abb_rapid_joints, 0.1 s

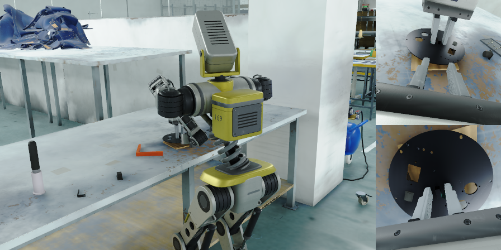R joints 84 18 -99 65 -91 77 -132, 543 -103 40, 1 0 -100, 0 100 0, 24. L joints 96 -19 -143 110 -164 93 148, 413 -70 62, 92 -25 -30, -26 -96 0, 34. Torso joints 355. Base. Camera -1146 878 649, 82 -50 -27, -53 -85 -3
T_ROB_R: MoveAbsJ [83.6,18.1,-99.4,64.9,-91.0,76.8,-132.5], vmax, fine, tool0;
T_ROB_R: g_MoveTo 24.4;
T_ROB_L: MoveAbsJ [95.6,-18.5,-143.1,109.9,-164.1,92.5,148.3], vmax, fine, tool0;
T_ROB_L: g_MoveTo 34.1;
Set_torso [354.6];
Set_base [0.0,0.0,0.0];

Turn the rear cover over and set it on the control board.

T_ROB_R: MoveAbsJ [84.4,18.4,-99.1,65.6,-90.8,77.5,-132.2], vmax, fine, tool0;
T_ROB_L: MoveAbsJ [96.2,-18.2,-142.5,111.5,-163.8,93.6,148.3], vmax, fine, tool0;
